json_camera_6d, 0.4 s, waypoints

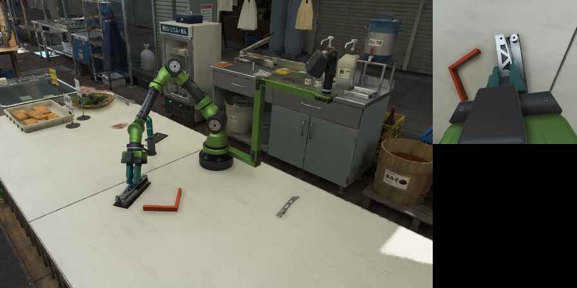R -341 152 1304, -2 99 -16, -93 4 36, 23. Camera 785, 1 -89 -45
{"arm": {"position": [-0.341, 0.152, 1.304], "rotation": [-0.362, -0.156, -0.919, -0.932, 0.037, 0.360], "gripper": 0.023}}

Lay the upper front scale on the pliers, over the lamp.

{"arm": {"position": [-0.337, 0.154, 1.305], "rotation": [-0.274, -0.152, -0.950, -0.950, -0.112, 0.292], "gripper": 0.017}}
